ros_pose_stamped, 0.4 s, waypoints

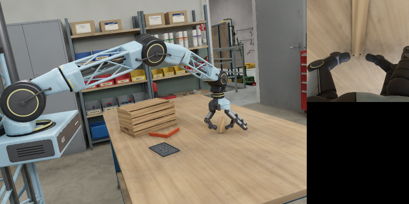R 873 387 784, 0 0 -100, 93 -36 0, 41, tips 0 -33 158, 30 125 157, 0 31 161, -30 123 159. Base. Camera 447 -872 1250, 6 98 -20, 99 -9 -13
pose: {position: {x: 0.8729, y: 0.3869, z: 0.7836}, orientation: {x: 0.824, y: 0.567, z: -0.003, w: 0.000}}
gripper: {position: 0.0407}
thumb: {thumb_x: 0.0000, thumb_y: -0.0327, thumb_z: 0.1578}
index: {index_x: 0.0303, index_y: 0.1248, index_z: 0.1567}
middle: {middle_x: 0.0000, middle_y: 0.0314, middle_z: 0.1605}
ring: {ring_x: -0.0303, ring_y: 0.1226, ring_z: 0.1589}
base: {forward: 0.0000, left: 0.0000, turn_left: 0.000}

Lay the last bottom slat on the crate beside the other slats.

pose: {position: {x: 0.8731, y: 0.3889, z: 0.7676}, orientation: {x: 0.826, y: 0.563, z: 0.001, w: 0.000}}
gripper: {position: 0.0409}
thumb: {thumb_x: 0.0000, thumb_y: -0.0327, thumb_z: 0.1579}
index: {index_x: 0.0303, index_y: 0.1244, index_z: 0.1566}
middle: {middle_x: 0.0000, middle_y: 0.0315, middle_z: 0.1604}
ring: {ring_x: -0.0303, ring_y: 0.1241, ring_z: 0.1571}
base: {forward: 0.0000, left: 0.0000, turn_left: 0.001}
